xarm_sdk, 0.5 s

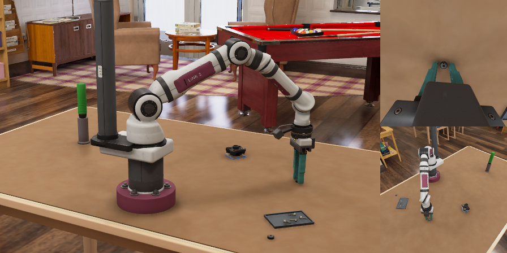R 361 -340 16, 0 0 -100, -76 -64 0, 27. Camera -1351 -843 701, 85 44 -28, 46 -89 1
arm.set_servo_cartesian([361.4, -339.5, 16.1, 180.0, 0.0, -49.9])
arm.set_gripper_position(282)

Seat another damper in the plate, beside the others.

arm.set_gripper_position(0)
